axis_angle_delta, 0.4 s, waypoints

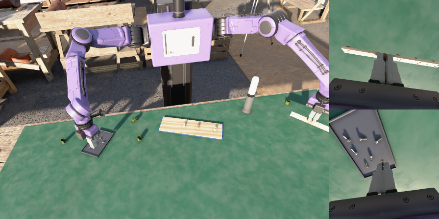R 543 -482 52, 7 -2 -100, 61 79 3, 2. L 586 516 82, -2 5 -100, 77 64 1, 7. Base. Camera 1143 -174 779, -73 4 -68, 11 99 -7

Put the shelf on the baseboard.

right position: 1.1 14.1 1.4; rotation: 0.85 0.18 -0.50 25.8; gripper: 0.0
left position: 1.4 -14.6 2.3; rotation: -0.61 -0.52 0.60 13.7; gripper: 0.6
base: 0.0 0.0 0.0
